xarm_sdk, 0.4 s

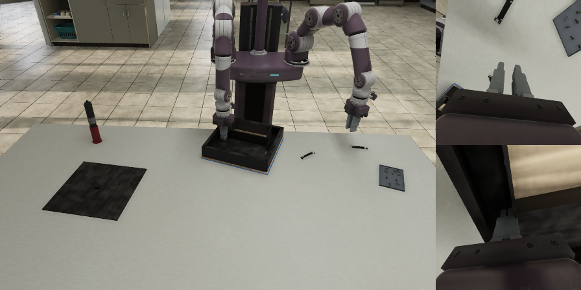R 340 -169 33, 2 4 -100, 32 94 5, 2. L 422 397 155, 0 0 -100, 94 34 0, 20. Base. Camera 1647 -126 877, -82 -5 -56, -6 100 0
right.set_servo_cartesian([340.3, -169.1, 32.6, 177.3, 0.6, 161.0])
right.set_gripper_position(20)
left.set_servo_cartesian([421.7, 397.0, 155.2, 180.0, 0.0, 110.1])
left.set_gripper_position(179)
base.move(0.0, 0.0, 0.0)

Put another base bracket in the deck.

right.set_servo_cartesian([340.8, -169.0, 31.3, 177.2, 0.4, 161.0])
right.set_gripper_position(65)
left.set_servo_cartesian([421.8, 397.2, 155.0, 180.0, 0.0, 110.1])
base.move(0.0, 0.1, 0.0)
